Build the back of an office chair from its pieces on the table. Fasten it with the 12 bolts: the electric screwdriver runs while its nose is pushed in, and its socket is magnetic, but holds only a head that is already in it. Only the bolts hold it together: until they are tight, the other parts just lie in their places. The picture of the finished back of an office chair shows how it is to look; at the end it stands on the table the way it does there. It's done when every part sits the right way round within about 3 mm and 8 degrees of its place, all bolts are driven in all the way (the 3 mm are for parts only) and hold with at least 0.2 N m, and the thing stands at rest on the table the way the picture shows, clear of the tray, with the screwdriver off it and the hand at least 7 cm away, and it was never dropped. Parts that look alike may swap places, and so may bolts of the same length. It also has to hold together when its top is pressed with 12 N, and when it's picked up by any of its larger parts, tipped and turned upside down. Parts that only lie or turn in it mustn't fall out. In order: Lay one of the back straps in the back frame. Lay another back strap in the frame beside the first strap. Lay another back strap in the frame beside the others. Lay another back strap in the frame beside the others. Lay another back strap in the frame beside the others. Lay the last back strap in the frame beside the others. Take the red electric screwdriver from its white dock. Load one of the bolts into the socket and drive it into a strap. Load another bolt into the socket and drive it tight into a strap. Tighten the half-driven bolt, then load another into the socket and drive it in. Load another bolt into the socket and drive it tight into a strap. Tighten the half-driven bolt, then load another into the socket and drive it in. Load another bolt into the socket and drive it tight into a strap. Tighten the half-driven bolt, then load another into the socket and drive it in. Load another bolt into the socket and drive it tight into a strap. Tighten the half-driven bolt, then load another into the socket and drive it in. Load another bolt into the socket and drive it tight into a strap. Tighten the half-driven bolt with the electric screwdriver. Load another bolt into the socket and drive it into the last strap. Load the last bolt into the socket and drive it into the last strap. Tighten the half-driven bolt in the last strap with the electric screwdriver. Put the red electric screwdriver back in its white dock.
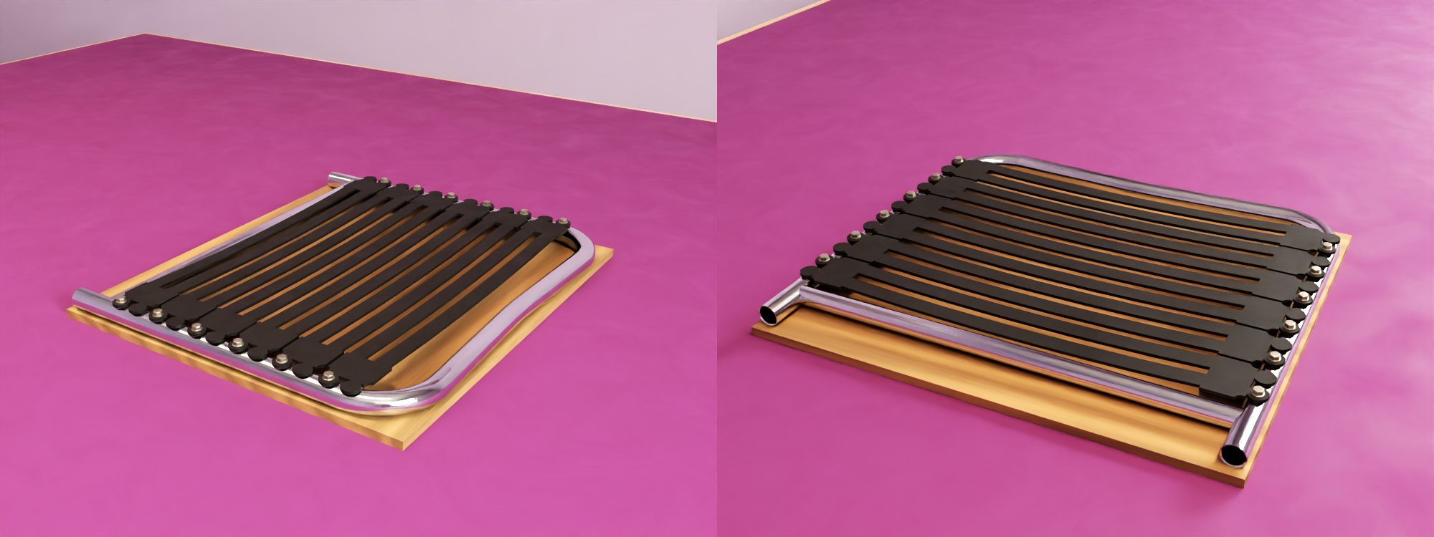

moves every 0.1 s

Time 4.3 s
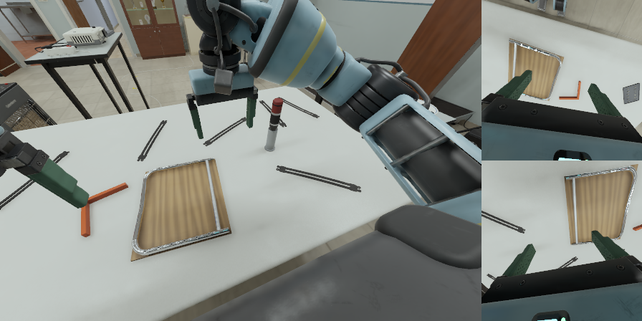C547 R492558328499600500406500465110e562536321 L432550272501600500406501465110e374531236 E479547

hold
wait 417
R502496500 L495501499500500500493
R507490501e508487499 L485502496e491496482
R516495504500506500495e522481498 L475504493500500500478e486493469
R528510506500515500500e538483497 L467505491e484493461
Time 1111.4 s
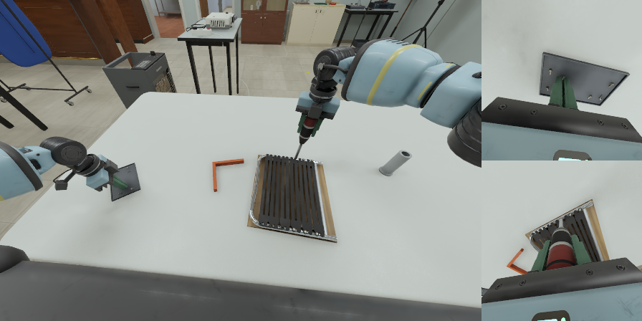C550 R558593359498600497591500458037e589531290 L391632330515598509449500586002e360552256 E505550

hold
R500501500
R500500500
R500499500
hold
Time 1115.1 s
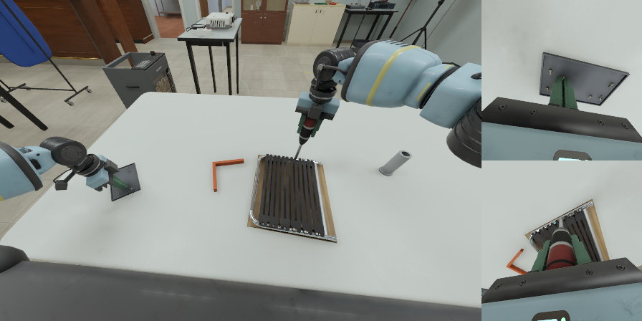C550 R558593359498600497591500458037e589531290 L391632330515598509449500586002e360553256 E505550

hold
hold
hold
hold
hold
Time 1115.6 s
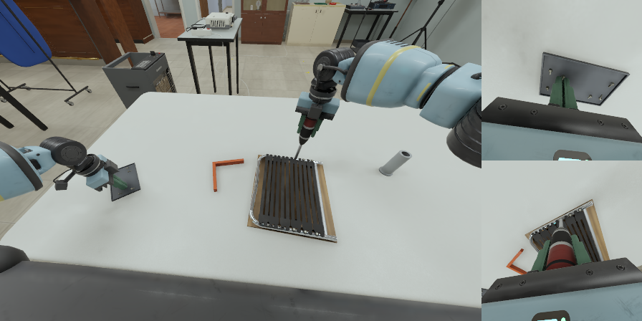C550 R558593359498600497591500458037e589531290 L391632330515598509449500586002e360552256 E505550

hold
hold
hold
R500500500
R500499500
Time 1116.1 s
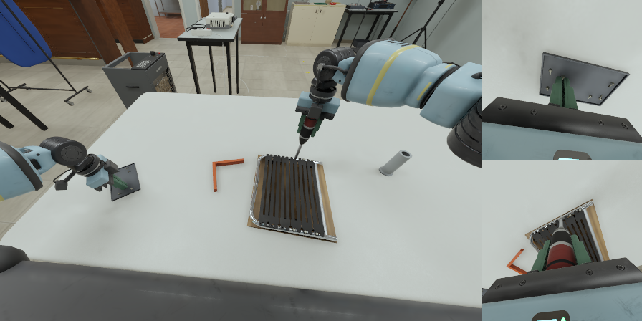C550 R558593359498600497591500458037e589531290 L391632330515598509449500586002e360552256 E505550

hold
hold
hold
hold
hold
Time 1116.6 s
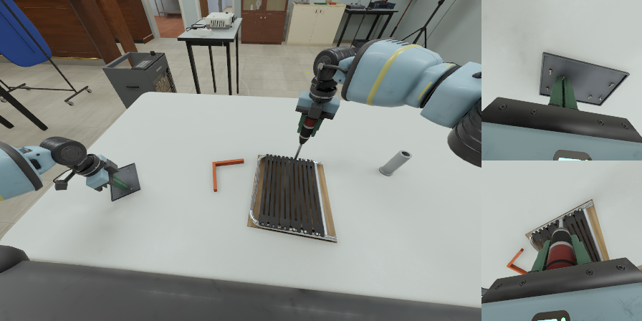C550 R558593359498600497591500458037e589531290 L391632330515598509449500586002e360552256 E505550

hold
hold
hold
hold
hold
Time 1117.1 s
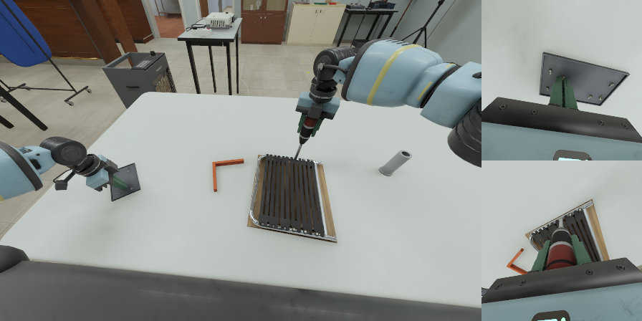C550 R558593359498600497591500458037e589531290 L391632330515598509449500586002e360552256 E505550

hold
hold
hold
R500500500500498500500
R500499500500496500500
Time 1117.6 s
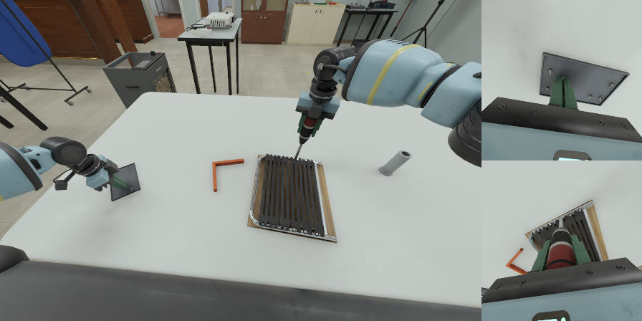C550 R558593359498600497591500459037e589531290 L391632330515598509449500586002e360552256 E505550

R500498500
R500496500
R500495500
R500493500
hold
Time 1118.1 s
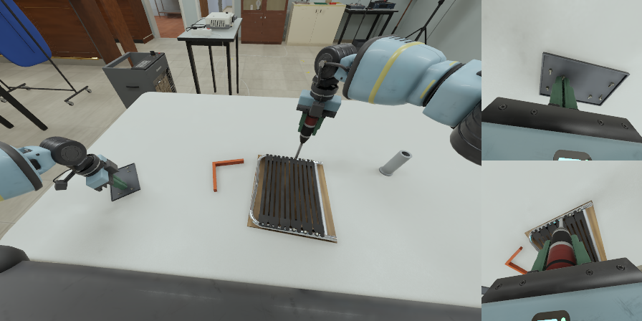C550 R558591359498600497592500461037e589530289 L391632330515598509449500586002e360552256 E505550

hold
hold
hold
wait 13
R498493496 L503492500499498501500
R497486489 L506482499498494503500
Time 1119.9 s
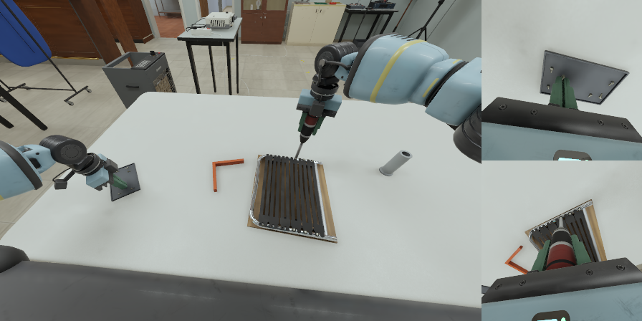C550 R558589358498600497592500461037e590530289 L392630330514599508447500585002e360552256 E505550

R495486478e517484490 L517481497494485508500
R492492468 L530488494490477512500
R491497462 L539495493485470514500
R490503455498501500500 L541502490480464515500
R488498453e523488484 L541499491477461514500
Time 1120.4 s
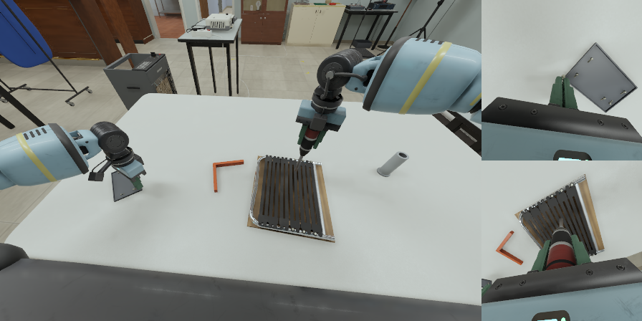C550 R553590339498600497592500460037e602526283 L410629327492598483412501547002e369556272 E505550

R488498452 L541499489475460510500e537512545
R488498450500501500500e518489484 L543499489474459506500
R489501449 L543501488472460503500e530520528
R488493451500501500500 L546494492473460498500
R488496452 L548496492474460494500
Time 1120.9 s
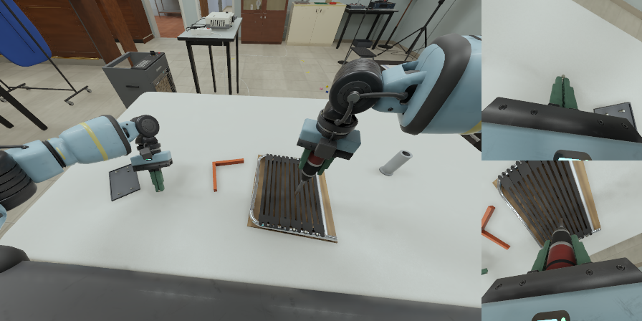C550 R546586312498600497591500459037e611518274 L433624320518577438404500473002e387561288 E505550

R488499452 L552499492475460490500
R488499452499501500500e505492492 L555498495477460486500
R489500455 L558497497480463484500e496522487
R491502463 L558497498486469486500
R494505475 L558499498492479490500
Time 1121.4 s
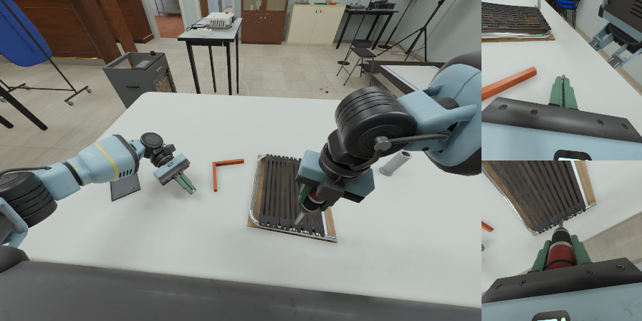C550 R541587289498600497591500458037e614515270 L464623318571543444439499421002e390573286 E505550

R497509487 L557502496496490495500
R499507496 L554501495500497498500
R500503500 L550502495e521506510
R500500500 L542500495
L528497497
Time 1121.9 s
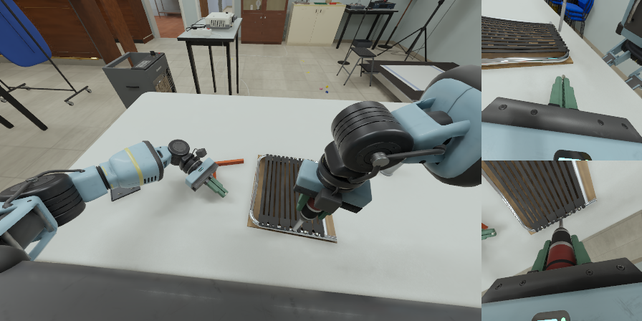C550 R540590287498600496591500458037e614516271 L490623315575540447443499418002e399578289 E505550

L515497498
L506498500
hold
hold
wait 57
R500501501
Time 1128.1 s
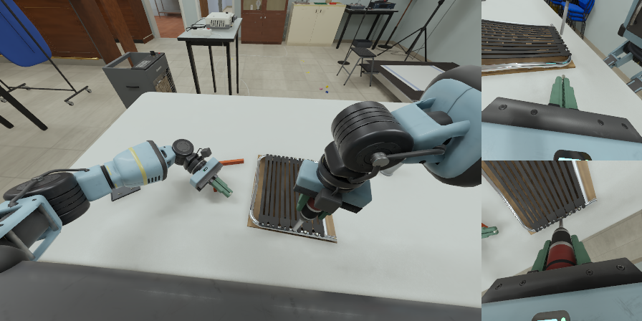C550 R540590287498600496591500458037e614516271 L492622315575540448443500418002e401579290 E505550

R500503502
R500503502
R500502501
R500502500
R501503499
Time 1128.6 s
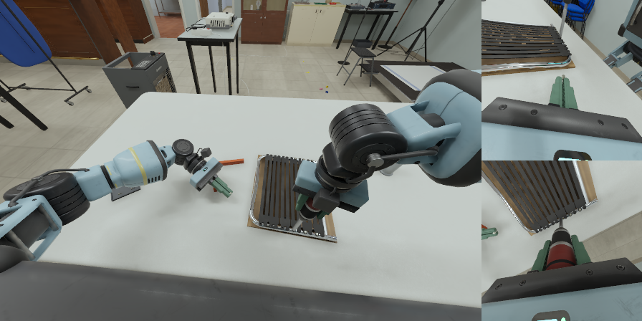C550 R540592288498600496591500458037e614517272 L492622315575540448443500418002e401579290 E505550

R501504499
hold
R500503500
R500503500
hold
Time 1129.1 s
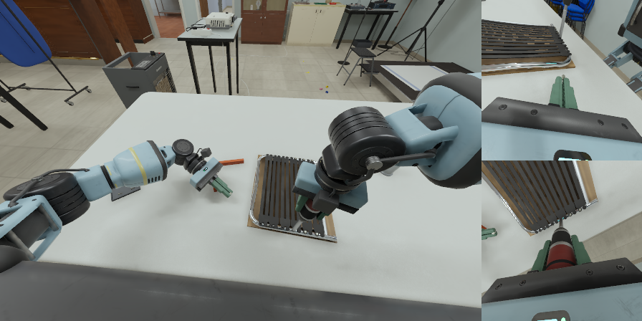C550 R540592288498600496591500458037e614517272 L492622315575540448443500418002e401579290 E505550

R501503500
hold
R501503500
R500503500
hold
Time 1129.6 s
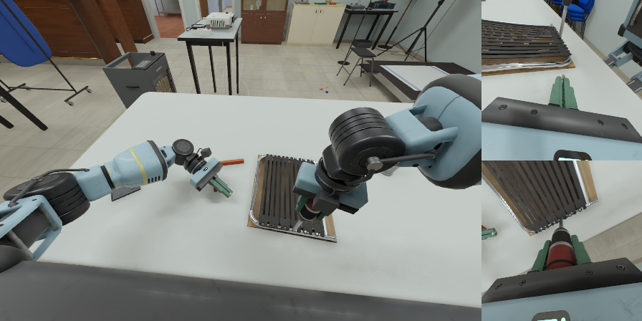C550 R541593288498600496591500458037e614518272 L492622315575540448443500418002e401579290 E505550

R500503500
hold
hold
hold
hold
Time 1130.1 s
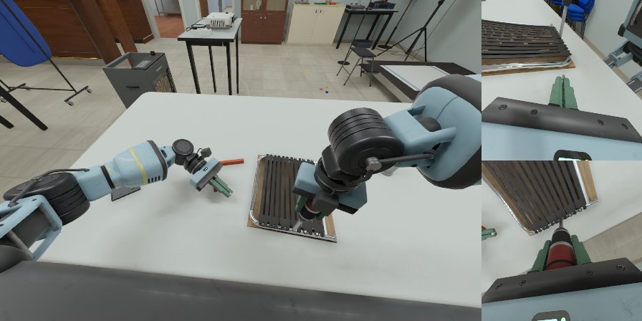C550 R540593288498600496591500458037e614518272 L492622315575540448443500418002e401579290 E505550

hold
R500503500
hold
hold
hold
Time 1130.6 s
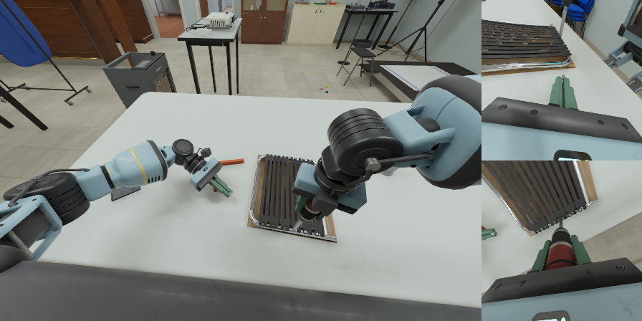C550 R540593288498600496591500458037e614518272 L492622315575540448443500418002e401579290 E505550

hold
hold
hold
hold
hold
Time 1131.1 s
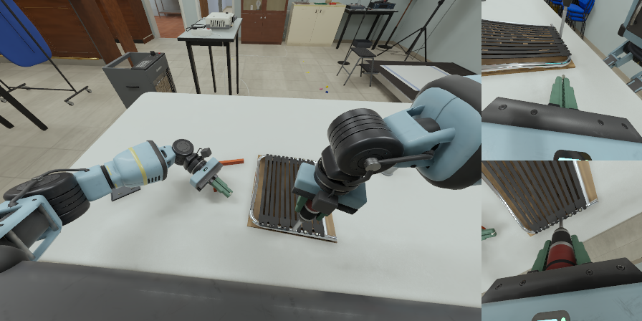C550 R540593288499600496591500458037e614518272 L492622315575540448443500418002e401579290 E505550

hold
hold
R501503500
hold
hold
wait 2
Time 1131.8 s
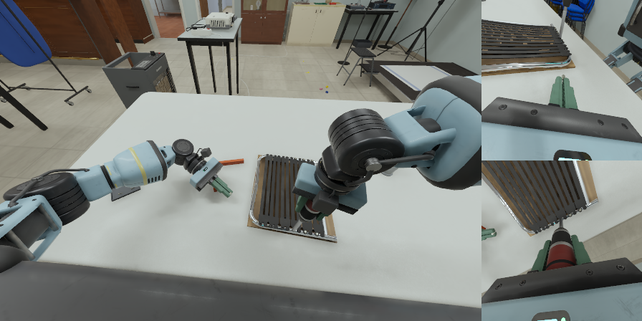C550 R541593288498600496591500458037e614518272 L492622315575540448443500418002e401579290 E505550

hold
hold
hold
R500502500
R500500500
R500498500
hold
hold
hold
hold
hold
R500500500
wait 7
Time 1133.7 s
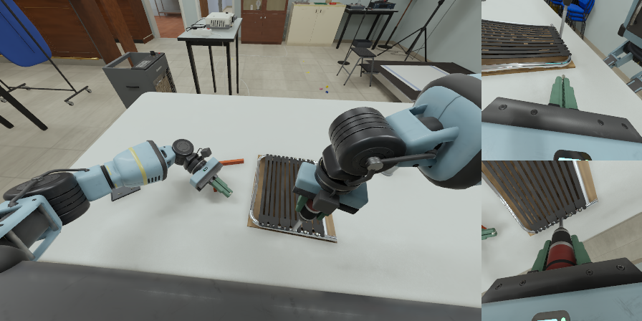C550 R540593288498600496591500458037e614518272 L492622315575540448443500418002e401579290 E505550

R500500500500498500500
R500499500500496500500
R500497500
R500496500
R500494500
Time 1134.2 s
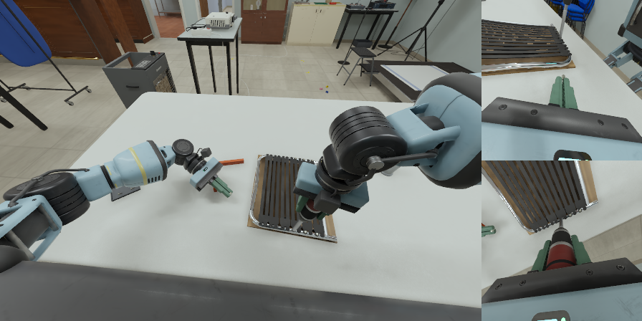C550 R541592287498600496592500461037e614518272 L492622315575540448443500418002e401579289 E505550

R500494500
hold
hold
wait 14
R498495500
R495487502500499500500
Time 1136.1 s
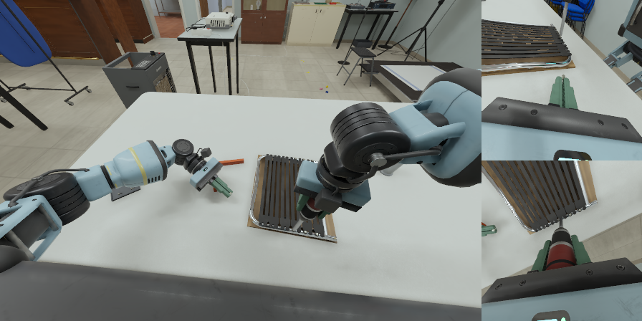C550 R540590288498600496592500461037e614517271 L492622315575540448443500418002e401579290 E505550

R488482507500497500500
R475485514500494500500e476489514
R464489520500490500500
R458492523500487500500
R457493522500485500500
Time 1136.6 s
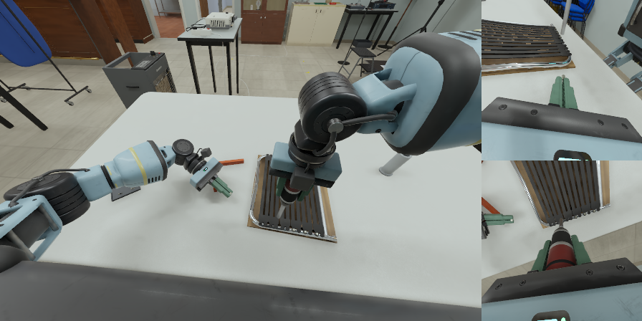C550 R526584296499600495597500475037e600513280 L492623315575540448443500418002e401579290 E505550

R458493522501484500500
R458493523501484501500
R457493523501484501500e457502514
R459493522500486500500
R461493521500488500500
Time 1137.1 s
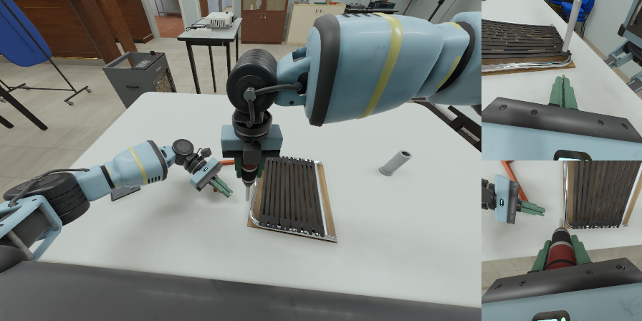C550 R503581308500600496600500503037e577515289 L492622315575540448443500418002e401579289 E505550

R468495518501491501500
R478500513501494501500
R488502508
R495501503
R499499501
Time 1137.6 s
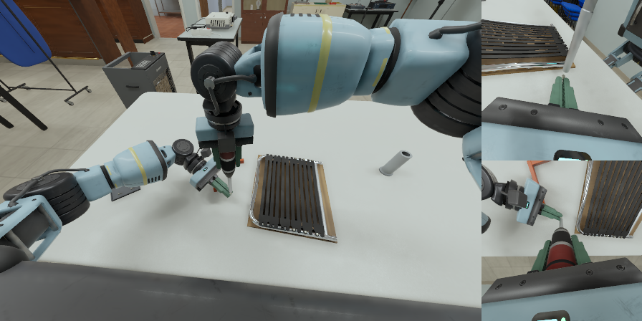C550 R493581314500600496599500513037e565517291 L492622315575540448443500418002e401579289 E505550

hold
hold
hold
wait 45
R500501500
R499506500
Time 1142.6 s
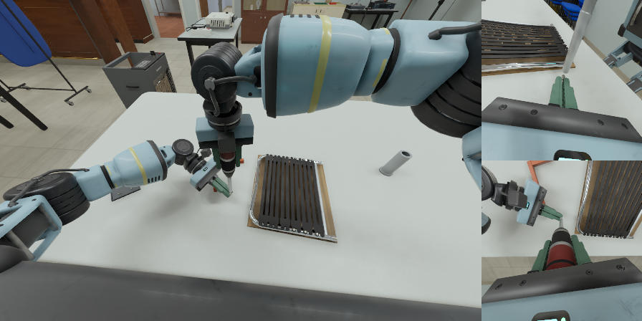C550 R493581314500600496599500513037e565518291 L492622315575540448443500418002e401579290 E505550

R499508500
R500507500 L500499500
R500504500500503500500
R500502499500511500500
R499501499500517500500
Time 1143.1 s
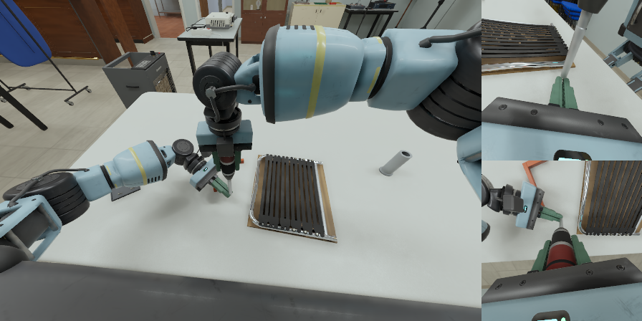C550 R492584314500600496600500502037e565519292 L492623315575541448443499418002e401579290 E505550

R499501500500519500500
R499500500500519500500
R500500500500518500500 L500498500499500499500
R500500499500518500500e499494498
R499500500500519500500
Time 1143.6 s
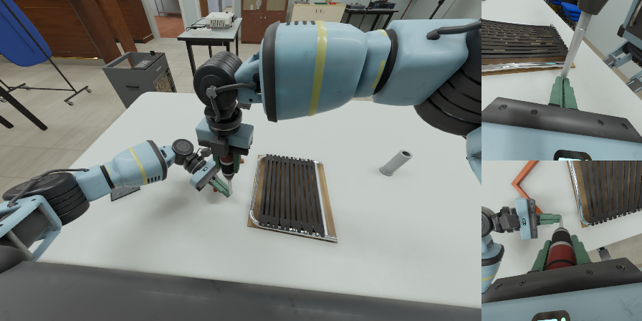C550 R492584314499600496595500468037e565516291 L492622315575540447443499418002e401578289 E505550

R499500500500519500500
R499499500500519500500
R499500500500519501500
R499500500500518500500
R499500500500518500500
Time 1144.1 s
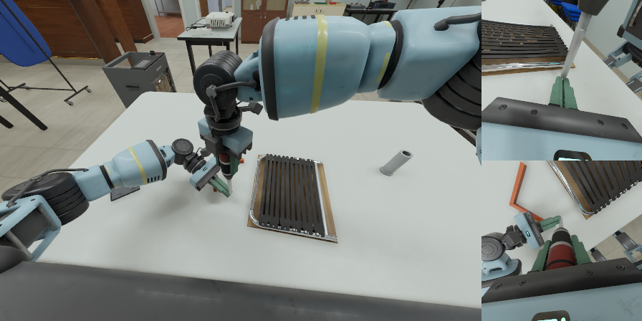C550 R492583314498600497577500437037e564514290 L492622315575540447443499418001e401579289 E505550

R499500500500519500500
R500500500500519501500
R500500500500519501500
R500500500500515500500
R499500500500507500500
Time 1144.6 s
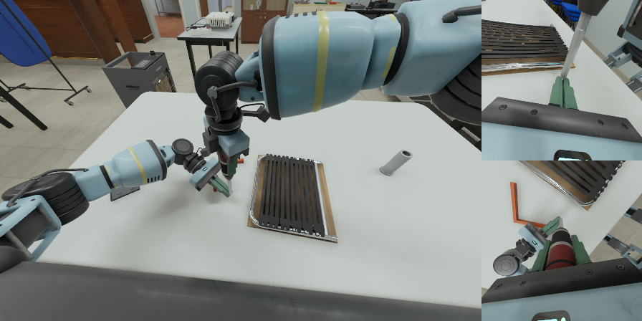C550 R492583314497600498554500416037e564512289 L492622315575540447443499418002e401579289 E505550

hold
hold
hold
hold
hold
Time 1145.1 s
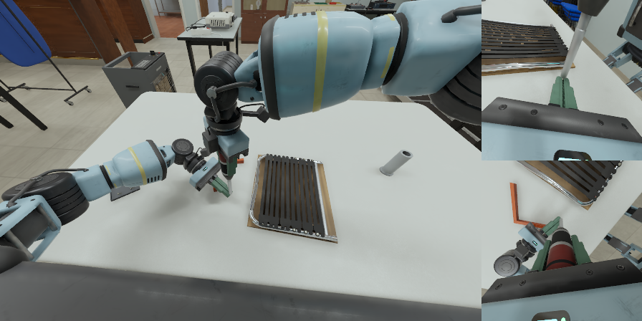C550 R492583314497600498554500416037e564512289 L492622315575540447443499418001e401579289 E505550

hold
hold
hold
hold
hold
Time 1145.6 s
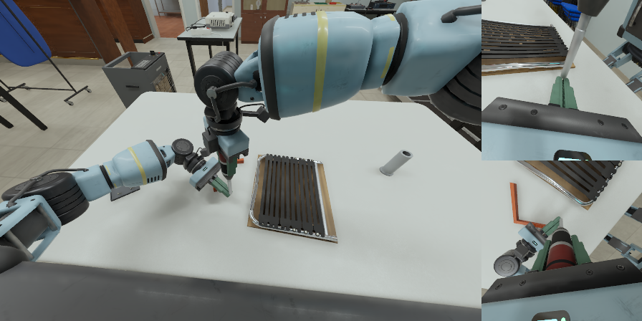C550 R492584314497600498554500416037e564512289 L492622315575540447443499418001e401579289 E505550

hold
hold
hold
hold
hold
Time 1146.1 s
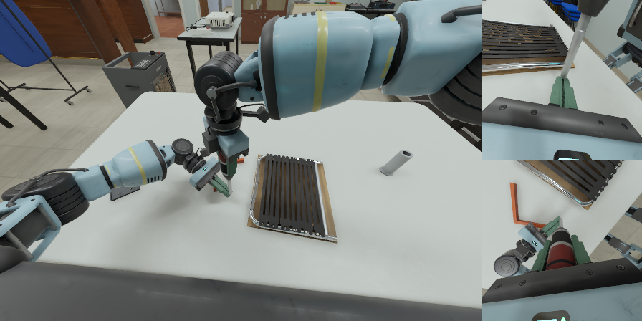C550 R492584314497600498554500416037e564512289 L492622315575540447443499418001e401579289 E505550

hold
hold
hold
hold
hold
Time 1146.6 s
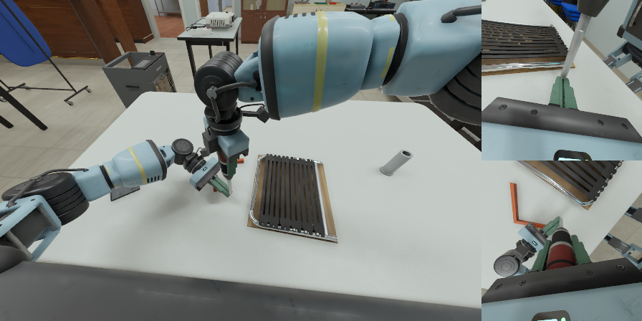C550 R492584314497600498554500416037e564512289 L492622315575540447443499418001e401579289 E505550

hold
hold
hold
hold
hold
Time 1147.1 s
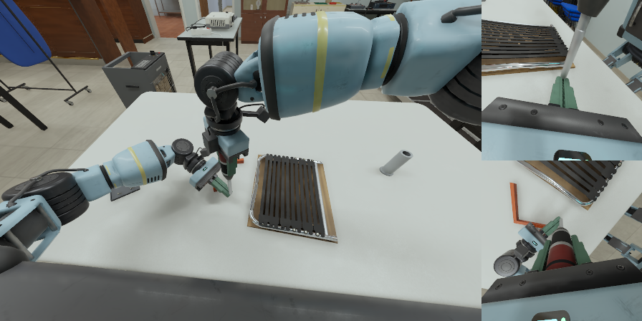C550 R492584314497600498554500416037e564512289 L492622315575540447443499418001e401579289 E505550

hold
hold
hold
hold
hold
hold
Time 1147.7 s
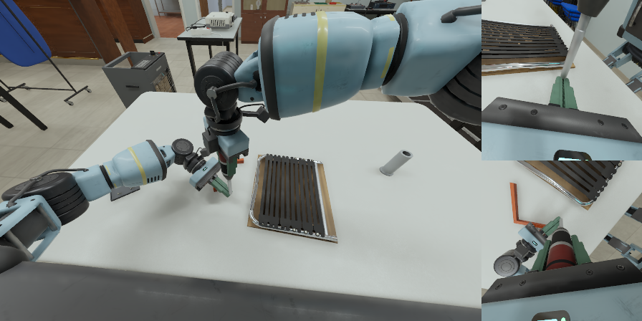C550 R492584314497600498554500416037e564512289 L492622315575540447443499418001e401579289 E505550

hold
hold
hold
hold
hold
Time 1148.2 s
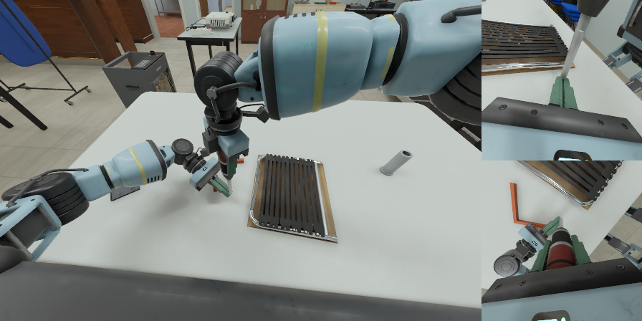C550 R492584314497600498554500416037e564512289 L492622315575540447443499418001e401579289 E505550

hold
hold
hold
hold
hold
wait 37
